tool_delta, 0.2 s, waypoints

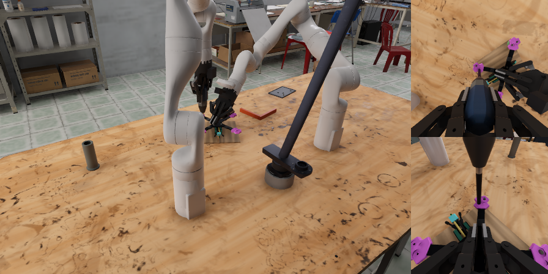R 39 600 1142, -49 64 -59, -77 0 64, 8. L -13 462 1079, 1 100 0, 53 0 85, 34. Camera 1433, 0 52 86, 100 0 0

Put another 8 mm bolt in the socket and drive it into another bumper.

R498500501500500500501 L500500503500500500490
